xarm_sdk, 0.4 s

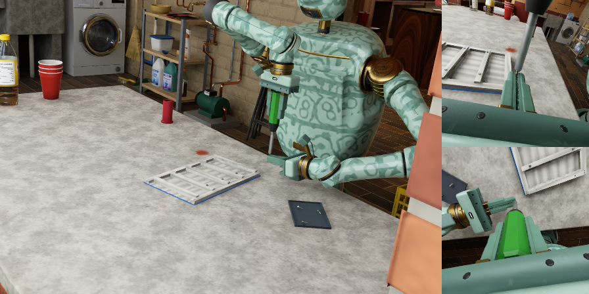R 397 61 975, 0 0 -100, -1 -100 0, 31. L 399 71 834, 0 -99 -15, -100 0 0, 2. Base. Camera 1642 1023 1415, -69 -64 -34, -70 70 9
right.set_servo_cartesian([397.4, 60.9, 975.5, 179.7, 0.1, -0.4])
right.set_gripper_position(237)
left.set_servo_cartesian([398.8, 70.7, 833.6, -178.2, -81.4, -91.9])
left.set_gripper_position(12)
base.move(0.0, 0.0, 0.0)

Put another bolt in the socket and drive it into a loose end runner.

right.set_servo_cartesian([396.6, 61.1, 972.1, 179.7, 0.1, -0.4])
right.set_gripper_position(160)
left.set_servo_cartesian([398.8, 70.5, 835.4, -178.3, -81.8, -91.8])
left.set_gripper_position(1)
base.move(-0.1, 0.0, 0.0)
